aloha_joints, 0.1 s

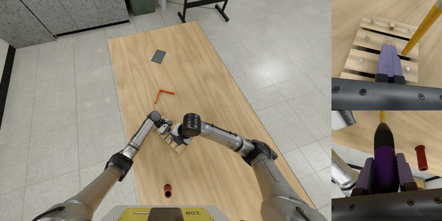R joints 31 30 -61 125 61 -96 110, 300 -57 987, -21 27 -94, -56 -82 -11, 31. L joints 17 0 -31 63 72 -92 75, 359 -49 823, -53 -73 -43, -81 59 0, 0. Torso joints 491. Base. Head 0 69. Camera 216 0 1614, 37 0 -93, 0 -100 0
[0.293, 0.000, -0.539, 1.097, 1.256, -1.606, 1.307, 0.00, 0.538, 0.530, -1.066, 2.184, 1.059, -1.682, 1.922, 0.34, 0.491, 0.000, 0.000, 0.000, 0.000, 1.196]

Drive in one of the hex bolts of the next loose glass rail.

[0.293, -0.001, -0.539, 1.095, 1.255, -1.605, 1.306, 0.00, 0.534, 0.509, -1.073, 2.185, 1.045, -1.678, 1.933, 0.00, 0.491, 0.000, 0.000, 0.000, 0.001, 1.196]
